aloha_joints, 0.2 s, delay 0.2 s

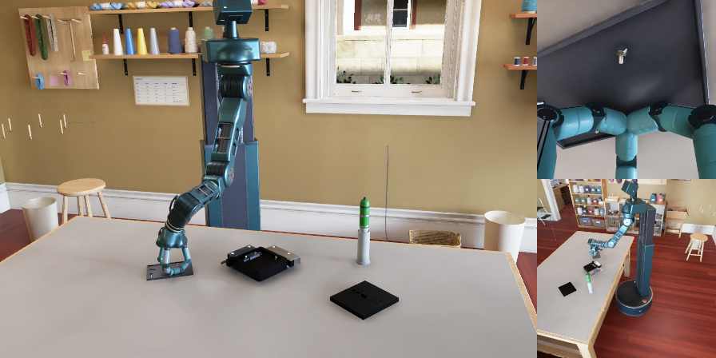R joints 33 28 64 -35 -95 -66, 454 -316 764, 22 -10 -97, 81 57 12, 0, tips 0 -8 137, 8 4 136, -7 4 135. Torso joints 668. Base. Camera 1950 -385 1548, -92 25 -30, 27 96 -3
[0.583, 0.496, 1.123, -0.608, -1.660, -1.151, 0.00, 0.000, -0.008, 0.137, 0.008, 0.004, 0.136, -0.007, 0.004, 0.135, 0.668, 0.000, 0.000, 0.000]

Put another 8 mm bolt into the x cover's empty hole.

[0.582, 0.495, 1.150, -0.609, -1.681, -1.166, 0.00, 0.000, -0.005, 0.135, 0.004, 0.001, 0.133, -0.005, 0.003, 0.134, 0.668, 0.000, 0.000, 0.000]
